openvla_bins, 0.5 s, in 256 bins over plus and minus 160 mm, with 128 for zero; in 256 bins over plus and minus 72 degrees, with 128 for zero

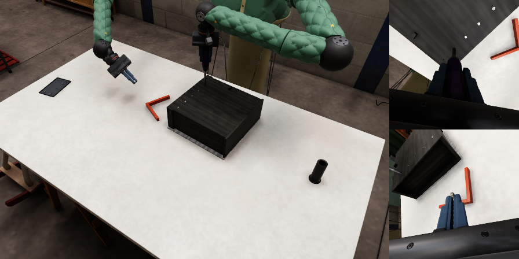R -292 -235 1430, 70 71 7, -70 71 -10, 2. L 48 -315 1320, 1 70 72, -99 -8 9, 27. Base. Camera 1758, 0 -70 -71

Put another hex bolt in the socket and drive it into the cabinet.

193 134 106 90 107 120 1 129 129 128 128 128 128 41 128 128 128
